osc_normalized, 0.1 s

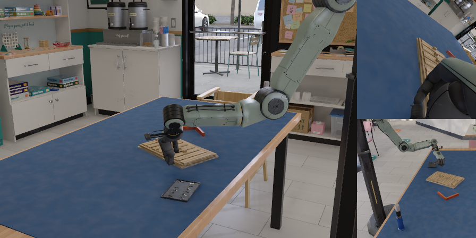R 619 -129 42, -13 -6 -99, 12 -99 4, 0, tips 22 46 129, 25 66 131, 8 52 84, -13 50 75. Base. Camera 757 1294 637, -12 -95 -28, -99 12 -1

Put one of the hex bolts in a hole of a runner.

[0.019, -0.071, 0.006, -0.007, 0.056, 0.093, 1.00, 0.000, 0.000, 0.000, 0.000, 0.000, 0.000, 0.000, 0.000, 0.000, 0.000, 0.000, 0.000, 0.000, 0.000, 0.000]
